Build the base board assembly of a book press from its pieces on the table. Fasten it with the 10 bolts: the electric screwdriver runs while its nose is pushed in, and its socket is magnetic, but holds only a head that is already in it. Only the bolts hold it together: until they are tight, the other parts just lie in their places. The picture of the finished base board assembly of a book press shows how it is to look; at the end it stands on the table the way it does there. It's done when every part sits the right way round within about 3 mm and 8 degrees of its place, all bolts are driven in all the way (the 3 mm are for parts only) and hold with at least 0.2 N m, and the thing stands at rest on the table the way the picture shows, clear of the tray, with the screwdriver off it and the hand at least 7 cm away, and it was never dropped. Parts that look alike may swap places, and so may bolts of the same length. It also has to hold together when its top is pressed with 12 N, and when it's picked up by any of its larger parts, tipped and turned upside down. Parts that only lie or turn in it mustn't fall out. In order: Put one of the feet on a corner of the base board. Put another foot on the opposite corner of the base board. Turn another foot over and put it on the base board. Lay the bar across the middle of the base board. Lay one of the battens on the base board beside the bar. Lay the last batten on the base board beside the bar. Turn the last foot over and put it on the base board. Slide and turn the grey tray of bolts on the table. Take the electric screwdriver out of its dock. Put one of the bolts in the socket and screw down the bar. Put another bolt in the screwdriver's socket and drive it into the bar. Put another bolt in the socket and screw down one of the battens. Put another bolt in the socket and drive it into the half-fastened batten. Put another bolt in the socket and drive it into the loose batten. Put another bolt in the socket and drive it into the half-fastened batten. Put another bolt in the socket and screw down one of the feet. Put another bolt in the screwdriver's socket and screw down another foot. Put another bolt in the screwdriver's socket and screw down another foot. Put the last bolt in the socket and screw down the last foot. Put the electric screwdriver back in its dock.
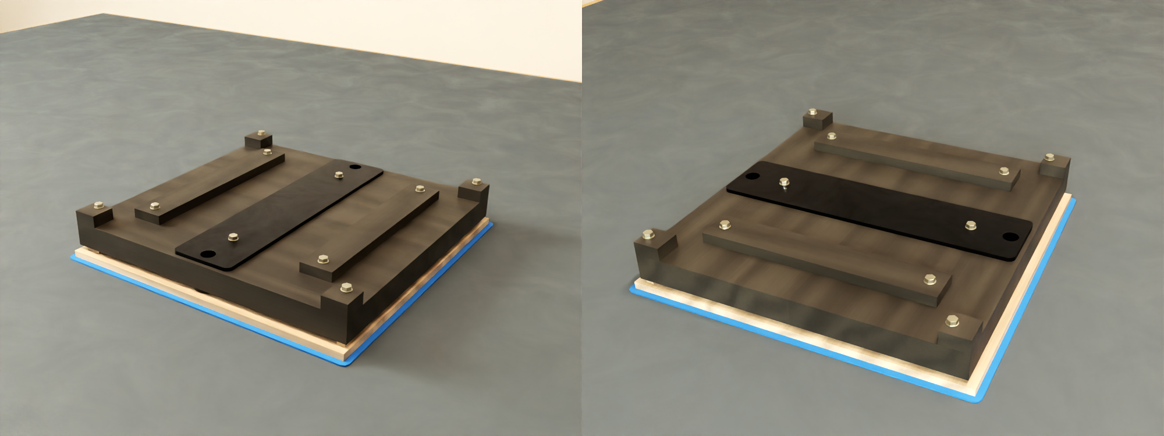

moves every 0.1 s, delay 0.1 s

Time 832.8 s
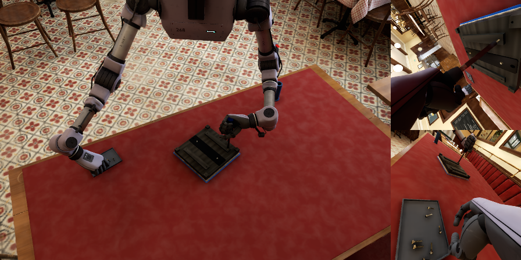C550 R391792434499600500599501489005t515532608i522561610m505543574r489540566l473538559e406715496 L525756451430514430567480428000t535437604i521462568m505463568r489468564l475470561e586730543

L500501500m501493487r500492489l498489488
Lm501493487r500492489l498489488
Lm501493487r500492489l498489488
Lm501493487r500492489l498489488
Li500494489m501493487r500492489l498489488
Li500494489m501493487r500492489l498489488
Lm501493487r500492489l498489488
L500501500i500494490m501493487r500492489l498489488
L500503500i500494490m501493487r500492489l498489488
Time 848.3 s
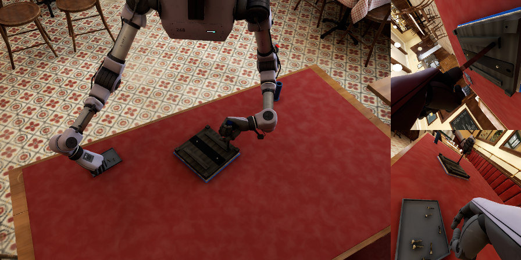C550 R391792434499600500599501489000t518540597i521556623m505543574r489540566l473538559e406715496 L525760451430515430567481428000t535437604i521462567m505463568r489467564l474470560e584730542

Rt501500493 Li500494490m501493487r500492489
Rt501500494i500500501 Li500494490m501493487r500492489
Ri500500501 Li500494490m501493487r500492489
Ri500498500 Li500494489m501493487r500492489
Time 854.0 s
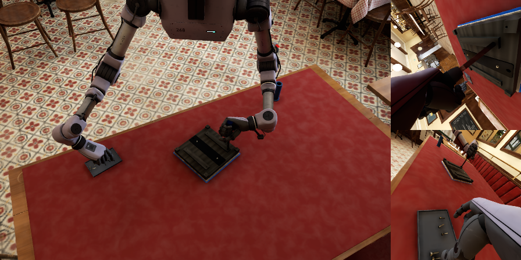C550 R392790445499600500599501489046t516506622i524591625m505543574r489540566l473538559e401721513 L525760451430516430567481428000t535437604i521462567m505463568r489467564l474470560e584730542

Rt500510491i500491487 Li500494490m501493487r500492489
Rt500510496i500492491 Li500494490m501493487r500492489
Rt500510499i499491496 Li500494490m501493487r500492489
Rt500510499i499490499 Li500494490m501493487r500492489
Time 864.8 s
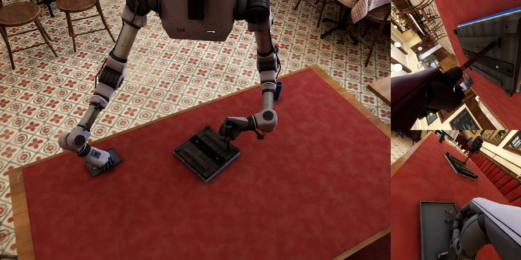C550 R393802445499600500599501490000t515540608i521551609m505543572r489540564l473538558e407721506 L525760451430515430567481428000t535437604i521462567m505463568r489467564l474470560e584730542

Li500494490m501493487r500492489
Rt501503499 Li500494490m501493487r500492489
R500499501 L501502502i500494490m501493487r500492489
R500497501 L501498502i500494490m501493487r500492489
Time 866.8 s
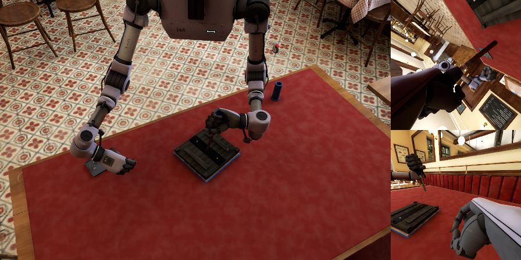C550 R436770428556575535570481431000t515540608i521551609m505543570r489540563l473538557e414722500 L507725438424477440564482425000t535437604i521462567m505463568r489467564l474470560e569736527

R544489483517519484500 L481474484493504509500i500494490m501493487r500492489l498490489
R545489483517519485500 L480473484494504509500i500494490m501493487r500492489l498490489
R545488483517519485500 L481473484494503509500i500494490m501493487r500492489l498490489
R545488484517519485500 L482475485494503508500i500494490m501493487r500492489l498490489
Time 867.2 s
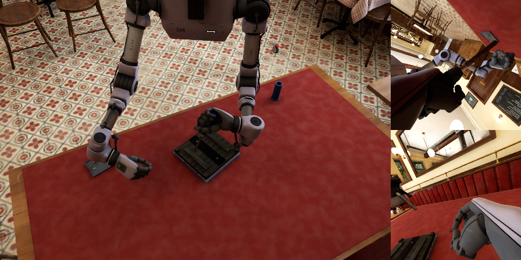C550 R456764420580551532544488411000t515540608i521551609m505543570r489540563l473538557e422725501 L499713431425461447563483424000t535437604i521462567m505463568r489467564l474470560e558736516

R542489485516518486500 L484479487494503507500i500494490m501493487r500492489l498490489
R536491487514516487500 L488483489496502505500i500494490m501493487r500492489l498490489
R529492489511513490500 L491487492497501504500i500494490m501493487r500492489l498490489
R521495493508509493500 L493492495498501503500i500494490m501493487r500492489l498490489
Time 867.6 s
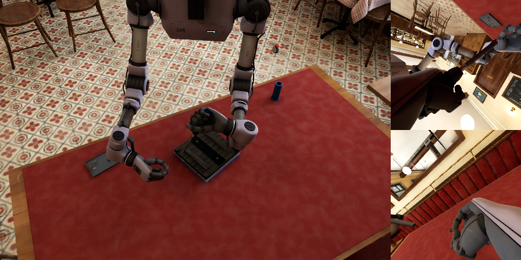C550 R472759414594529521521502402000t515540608i521551609m505543570r489540563l473538557e434730506 L493705426427450453561484423000t535437604i521462567m505463568r489467563l474469560e549734507

R511497496504505496500i500496497 L496495497i500494490m501493487r500492489l498490489
R504499498 Li500494490m501493487r500492489l498490489
L500499499500500500500i500494490m501493487r500492489l498490489
R500500500500500500500 L500500500i500494490m501493487r500492489l498490489
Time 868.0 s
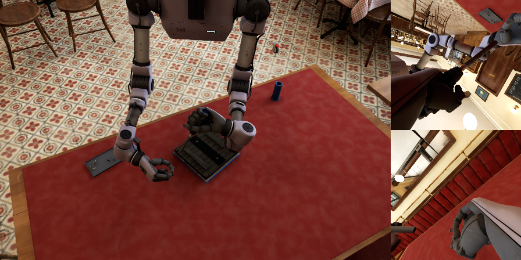C550 R478757411597521514513508401000t515540608i521551609m505543570r489540563l473538557e439731508 L491702425429447455561484423000t535437604i521462567m505463568r489467563l474469560e547733505

R500500500 Li500494490m501493487r500492489l498490489
Li500494490m501493487r500492489l498490489
Li500494490m501493487r500492489l498490489
Li500494490m501493487r500492489l498490489
Li500494490m501493487r500492489l498490488
Li500494490m501493487r500492489l498490488
Li500494490m501493487r500492489l498490489
Li500494490m501493487r500492489l498490489
Li500494490m501493487r500492489l498490489
Li500494490m501493487r500492489l498490489
Li500494490m501493487r500492489l498490489
Li500494490m501493487r500492489l498490489
Li500494490m501493487r500492489l498490489
Li500494490m501493487r500492489l498490489
Li500494490m501493487r500492489l498490489
Li500494490m501493487r500492489l498490489
Li500494490m501493487r500492489l498490489
Li500494490m501493487r500492489l498490489
Li500494490m501493487r500492489l498490489
Rt502503499 Li500494490m501493487r500492489l498490489
Li500494490m501493487r500492489l498490489
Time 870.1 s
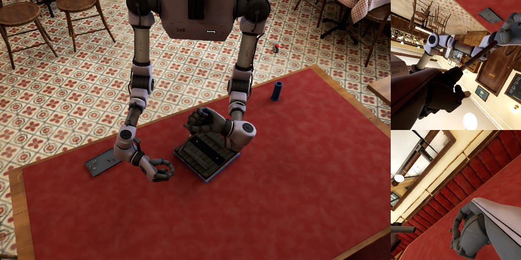C550 R478757411597521514513508401000t515540608i521551609m505543570r489540563l473538557e439731508 L491702425429447455561484423000t535437604i521462567m505463568r489467563l474469560e547733505

Li500494490m501493487r500492489l498490489
Li500494490m501493487r500492489l498490489
Li500494490m501493487r500492489l498490489
Li500494490m501493487r500492489l498490489
Li500494490m501493487r500492489l498490489
Li500494490m501493487r500492489l498490489
Li500494490m501493487r500492489l498490489
Li500494490m501493487r500492489l498490489
Li500494490m501493487r500492489l498490488
Li500494490m501493487r500492489l498490488
Li500494490m501493487r500492489l498490489
Li500494490m501493487r500492489l498490489
Li500494490m501493487r500492489l498490489
Li500494490m501493487r500492489l498490489
Li500494490m501493487r500492489l498490489
Li500494490m501493487r500492489l498490489
Li500494490m501493487r500492489l498490489
Li500494490m501493487r500492489l498490489
R500500500499502499500 L498501500499500498500i500494490m501493487r500492489l498490489
R501500501498505498500 L495504502497499496500i500494490m501493487r500492489l498490489
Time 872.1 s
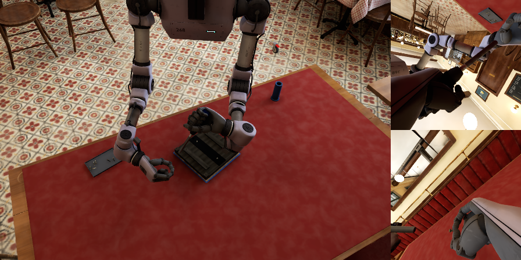C550 R478757411597521514513508401000t515540608i521551609m505543570r489540563l473538557e439731508 L491702425429447455561484423000t535437604i521462567m505463568r489467563l474469560e547733505

R502501502496509497500 L492508505495499493500i500494490m501493487r500492489l498490489
R504501503494514495500 L489512507494499489500i500494490m501493487r500492489l498490489
R506502503492518493500 L486514508492498487500i500494490m501493487r500492489l498490489
R507502503491520493500 L486514509492498487500i500494490m501493487r500492489l498490489
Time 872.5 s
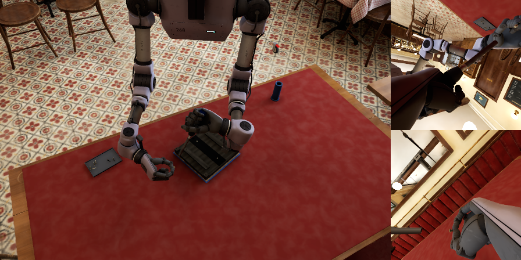C550 R479757411599516500500502400000t515540608i521551609m505543570r489540563l473538557e441734515 L488706427424451457560472425000t535437604i521462567m505463568r489467563l474469560e546733506

R506502503491519493500 L489511508494499489500i500494490m501493487r500492489l498490489
R506501502491518493500 L492508505495499492500i500494490m501493487r500492490l498490489
R505499503494514495500 L495505502497499495500i500494490m501493487r500492490l498490489
R505495505497509497500 Li500494490m501493487r500492490l498490489
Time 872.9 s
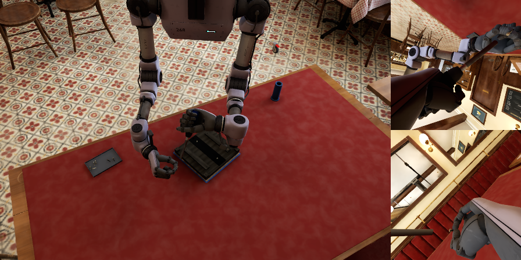C550 R481758411596505471472490405000t515540608i521551609m505543570r489540563l473538557e447736526 L483711430418459460557456430000t535437604i521462567m505463568r489467563l474469560e545734509

R505492505498504498500 Li500494490m501493487r500492489l498490489
R505491505 L500499500i500494490m501493487r500492489l498490489
R503492504 Li500494490m501493487r500492490l498490489
Li500494490m501493487r500492490l498490489
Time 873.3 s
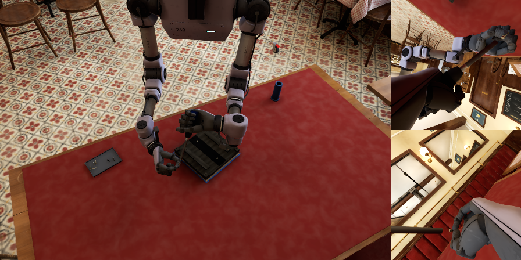C550 R483755413593501463464488408000t516540608i521551609m505543570r489540563l473538557e451736531 L482712430418460460556454431000t535437603i521462567m505463568r489467563l474469560e544734509

Li500494490m501493487r500492490l498490489
Li500494490m501493487r500492490l498490489
Li500494490m501493487r500492490l498490489
Li500494490m501493487r500492490l498490489
Li500494490m501493487r500492489l498490489
Li500494490m501493487r500492489l498490489
Li500494490m501493487r500492490l498490489
Li500494490m501493487r500492490l498490489
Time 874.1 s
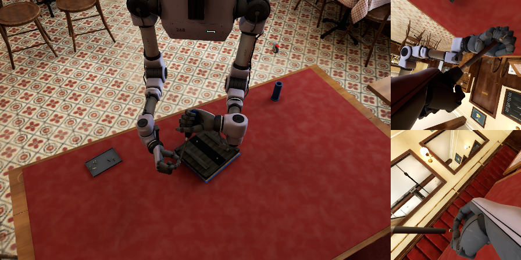C550 R484754414593500463464488408000t516540608i521550609m505543570r489540563l473538557e452736532 L482712431418460460556454431000t535437603i521462567m505463568r489467563l474469560e544734510

Li500494490m501493487r500492490l498490489
Li500494490m501493487r500492490l498490489
Li500494490m501493487r500492490l498490489
Li500494490m501493487r500492490l498490489
Li500494490m501493487r500492490l498490489
Li500494490m501493487r500492490l498490489
Li500494490m501493487r500492489l498490489
Li500494490m501493487r500492489l498490489
Li500494490m501493487r500492490l498490489
Li500494490m501493487r500492490l498490489
Li500494490m501493487r500492490l498490489
Li500494490m501493487r500492490l498490489
Li500494490m501493487r500492490l498490489
Li500494490m501493487r500492490l498490489
Li500494490m501493487r500492490l498490489
Li500494490m501493487r500492490l498490489
Li500494490m501493487r500492490l498490489
Li500494490m501493487r500492490l498490489
Li500494490m501493487r500492490l498490489
Li500494490m501493487r500492490l498490489
Ri500496498 Li500494490m501493487r500492490l498490489
Li500494490m501493487r500492490l498490489
Li500494490m501493487r500492490l498490489
Rt501504498 Li500494490m501493487r500492490l498490489
Li500494490m501493487r500492490l498490489
Li500494490m501493487r500492489l498490489
Li500494490m501493487r500492489l498490489
Li500494490m501493487r500492490l498490489
Li500494490m501493487r500492490l498490489
Li500494490m501493487r500492490l498490489
Li500494490m501493487r500492490l498490489
Li500494490m501493487r500492490l498490489
Li500494490m501493487r500492490l498490489
Li500494490m501493487r500492490l498490489
Li500494490m501493487r500492490l498490489
R500499501500502500500 Li500494490m501493487r500492490l498490489
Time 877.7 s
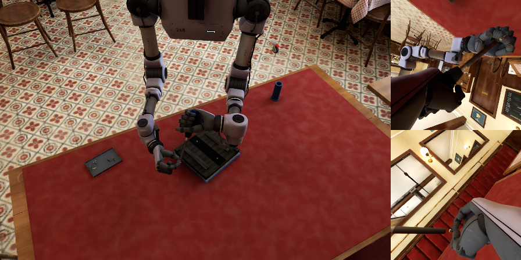C550 R484754414593500463464488408000t515540608i521550609m505543570r489540563l473538557e452736532 L482712431418460460556454431000t535437603i521462567m505463568r489467563l474469560e544734510

R500497503499504500500 Li500494490m501493487r500492490l498490489
R501496505499505500500 Li500494491m501493487r500492490l498490489
R501496505499505500500 Li500494491m501493487r500492490l498490489
R501496504499503501500 Li500494490m501493487r500492490l498490489
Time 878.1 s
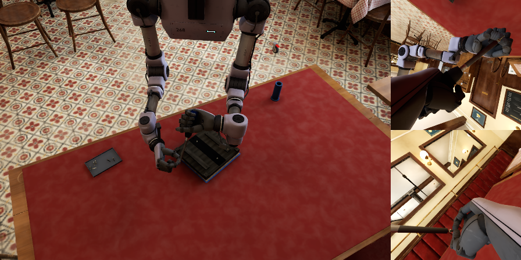C550 R484753415591500458459487410000t515540608i521550609m505543570r489540563l473538557e454736535 L482712431418460460556454431000t535437603i521462567m505463568r489467563l474469560e544734510

R501497502 Li500494490m501493487r500492490l498490489
Li500494490m501493487r500492490l498490489
R500498500 Li500494490m501493487r500492490l498490489
Li500494490m501493487r500492490l498490489
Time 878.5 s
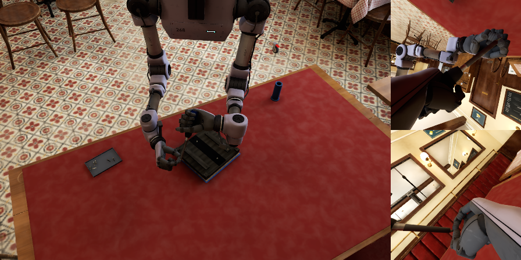C550 R484752416590501456457486411000t515540608i521550609m505543570r489540563l473538557e456736537 L482712430418460460556454431000t535437603i521462567m505463568r489467563l474469560e544734510

R501499499 Li500494490m501493487r500492490l498490489
R501500499 Li500494490m501493487r500492490l498490489
R501501500 Li500494490m501493487r500492490l498490489
R500501501 Li500494491m501493487r500492490l498490489
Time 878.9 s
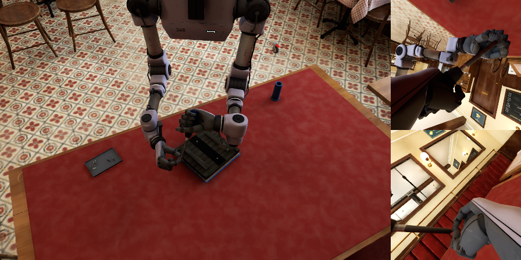C550 R484751416590501457457486411000t515540608i521550609m505543570r489540563l473538557e456736537 L482712430418460460556454431000t535437603i521462567m505463568r489467563l474469560e544734510

Li500494491m501493487r500492490l498490489
R499500501 Li500494490m501493487r500492490l498490489
R499499500 Li500494490m501493487r500492490l498490489
Li500494490m501493487r500492490l498490489
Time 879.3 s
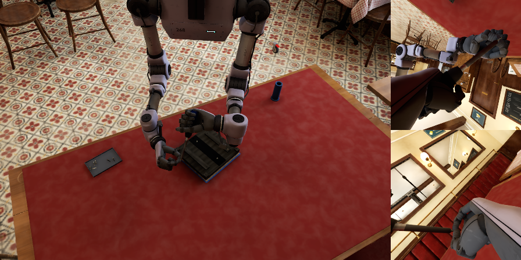C550 R484751416590501457457486411000t515540608i521550609m505543570r489540563l473538557e456736537 L482712431418460460556454431000t535437603i521462567m505463568r489467563l474469560e544734510

R501499500 Li500494490m501493487r500492490l498490489
R501499500 Li500494490m501493487r500492490l498490489
Li500494490m501493487r500492490l498490489
R500499500 Li500494490m501493487r500492490l498490489
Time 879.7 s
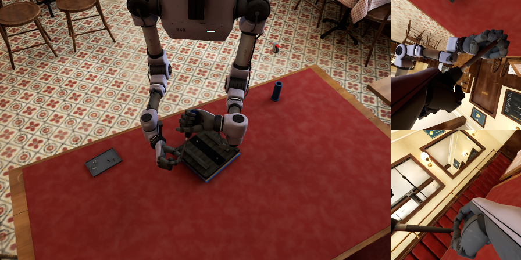C550 R484751416590501457457486411000t515540608i521550610m505543570r489540563l473538557e456736537 L482712431418460460556454431000t535437603i521462567m505463568r489467563l474469560e544734510

Li500494490m501493487r500492490l498490489
Li500494490m501493487r500492490l498490489
Li500494490m501493487r500492490l498490489
R500500500 Li500494490m501493487r500492490l498490489
Li500494490m501493487r500492490l498490489
Li500494490m501493487r500492490l498490489
Li500494490m501493487r500492490l498490489
Li500494490m501493487r500492490l498490489
Li500494490m501493487r500492490l498490489
Li500494490m501493487r500492490l498490489
Li500494490m501493487r500492490l498490489
Li500494490m501493487r500492490l498490489
Li500494490m501493487r500492490l498490489
Li500494490m501493487r500492490l498490489
Li500494490m501493487r500492490l498490489
Li500494490m501493487r500492490l498490489
Li500494490m501493487r500492490l498490489
Li500494491m501493487r500492489l498490489
Li500494491m501493487r500492489l498490489
Li500494490m501493487r500492490l498490489
Li500494490m501493487r500492490l498490489
Li500494490m501493487r500492490l498490489
Li500494490m501493487r500492490l498490489
Li500494490m501493487r500492490l498490489
Li500494490m501493487r500492490l498490489
Li500494490m501493487r500492490l498490489
Li500494490m501493487r500492490l498490489
Li500494490m501493487r500492490l498490489
Li500494490m501493487r500492490l498490489
Li500494490m501493487r500492490l498490489
Li500494490m501493487r500492490l498490489
Li500494490m501493487r500492490l498490489
Li500494490m501493487r500492490l498490489
Li500494490m501493487r500492490l498490489
Li500494490m501493487r500492490l498490489
Li500494490m501493487r500492490l498490489
Li500494490m501493487r500492490l498490489
Li500494490m501493487r500492490l498490489
Li500494490m501493487r500492490l498490489
Li500494490m501493487r500492490l498490489
Li500494490m501493487r500492490l498490489
Li500494490m501493487r500492490l498490489
Li500494490m501493487r500492490l498490489
Li500494490m501493487r500492490l498490489
Li500494490m501493487r500492490l498490489
Li500494490m501493487r500492490l498490489
Li500494490m501493487r500492490l498490489
Li500494490m501493487r500492490l498490489
Li500494490m501493487r500492490l498490489
Li500494490m501493487r500492490l498490489
Li500494490m501493487r500492490l498490489
Li500494490m501493487r500492490l498490489
Li500494490m501493487r500492490l498490489
Li500494490m501493487r500492490l498490489
Li500494490m501493487r500492490l498490489
Li500494490m501493487r500492490l498490489
R500500500t501502499i500498498 Li500494490m501493487r500492490l498490489
Rt500501500i500499500 Li500494490m501493487r500492490l498490489
Rt500499500i500501500 Li500494490m501493487r500492490l498490489
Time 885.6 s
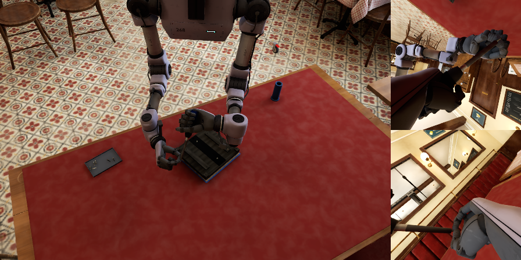C550 R484751416590501457457486411000t515540608i521550610m505543570r489540563l473538557e456736537 L482712431418460460556454431000t535437603i521462567m505463568r489467563l474469560e544734510

Li500494490m501493487r500492490l498490489
Rt500498500i500501500 Li500494490m501493487r500492490l498490489
Ri500501500 Li500494490m501493487r500492490l498490489
Rt500496500i500504500 Li500494490m501493487r500492490l498490489
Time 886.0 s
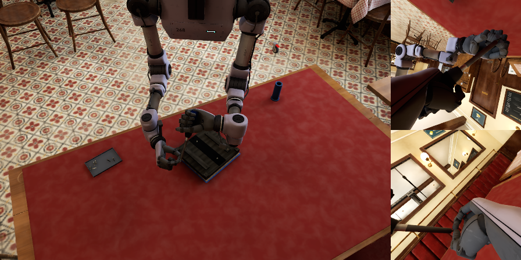C550 R484751416590501457457486411000t515539608i521551610m505543570r489540563l473538557e456736537 L482712431418460460556454431000t535437603i521462567m505463568r489467563l474469560e544734510

Rt501493500i501508500m500500502r500500501l500500501 Li500494490m501493487r500492490l498490489
Ri501508500m500500503r500500502l500500502 Li500494491m501493487r500492490l498490489
Rt500497500m500500503r500500502 Li500494491m501493487r500492490l498490489
Rr500500502 Li500494491m501493487r500492490l498490489
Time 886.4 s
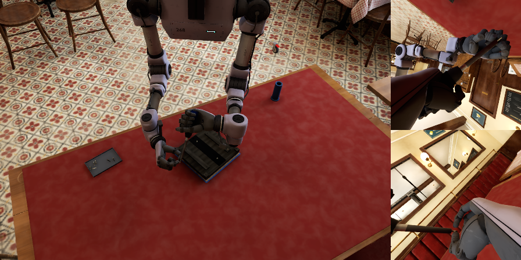C550 R484751416590501457457486411003t515533608i522559610m505543572r489540564l473538558e456736537 L482712430418460460556454431000t535437603i521462567m505463568r489467563l474469560e544734509

Rm500500501l500500501 Li500494491m501493487r500492490l498490489
R499500500 L501500499i500494490m501493487r500492490l498490489
R493502502 L503499498i500494490m501493487r500492490l498490489
R487503504 L506500498i500494491m501493487r500492490l498490489
R482504505501501502500 L506502500501500499500i500494491m501493487r500492490l498490489
